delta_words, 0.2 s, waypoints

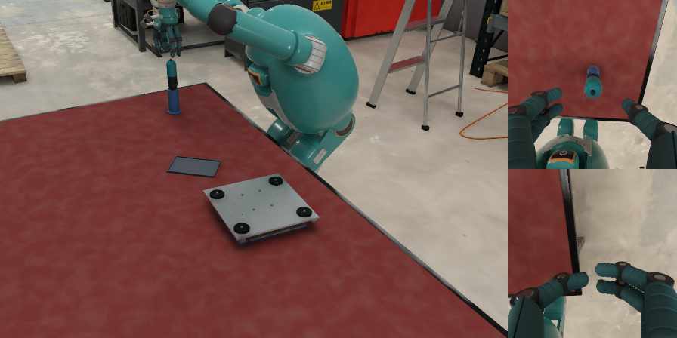R -340 774 2166, 0 100 0, -48 0 87, 8, tips 0 -13 129, 12 12 130, -12 12 130. L -275 668 1905, 2 100 -1, -49 1 87, 79, tips 0 49 145, 12 -48 146, -12 -48 146. Base. Camera 913, 1 52 86, 100 -2 0

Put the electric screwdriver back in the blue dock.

R right 0 tipaway 0 open 1t500501500i500499500m500500500 L left 1 up 10 away 1 tipaway 0 open 1t500500500i500500500m500500500 B500501500
